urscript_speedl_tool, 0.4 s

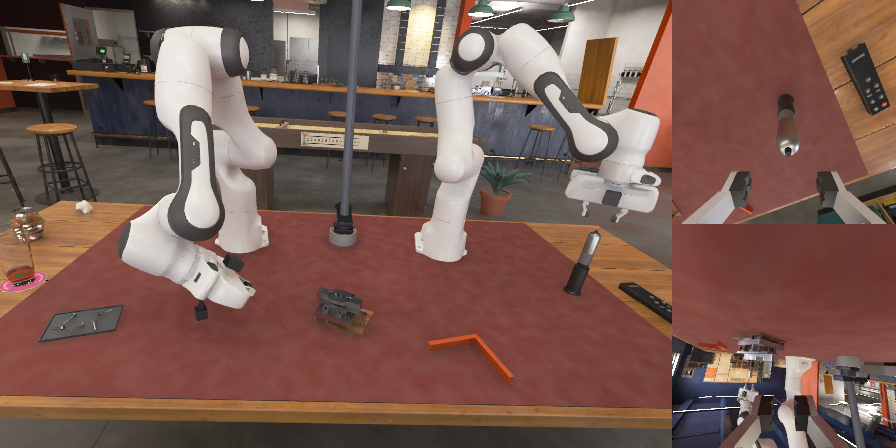R -180 492 691, 72 59 35, -50 9 86, 17. L 776 340 915, 0 100 1, 88 0 -48, 55. Camera 597, 3 41 91, 100 -6 0

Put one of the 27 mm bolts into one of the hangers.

speedl(in_tool([0.115, 0.089, -0.176, -0.09, 0.74, -0.24]), a=5) # right
rq_move(202) # right
speedl(in_tool([0.000, 0.000, 0.000, 0.00, 0.00, 0.00]), a=5) # left
rq_move(81) # left
